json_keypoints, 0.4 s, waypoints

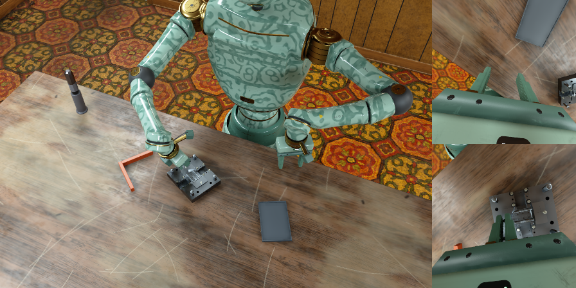R 521 -90 60, -38 19 -91, 44 90 0, 6. L 427 260 122, 0 -1 -100, 51 -86 1, 56. Base. Camera 1304 407 1279, -57 -27 -77, -41 91 -2
{"right": {"points": [566.9, -112.4, 168.2, 515.5, -101.5, 59.6, 527.0, -78.1, 59.6]}, "left": {"points": [426.7, 260.8, 242.0, 446.0, 227.4, 122.3, 407.7, 292.5, 121.8]}, "base": [0.0, 0.0, 0.000]}

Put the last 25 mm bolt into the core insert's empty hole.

{"right": {"points": [565.8, -111.9, 162.8, 515.7, -98.3, 54.1, 524.5, -80.3, 54.1]}, "base": [-0.1, -0.2, 0.000]}
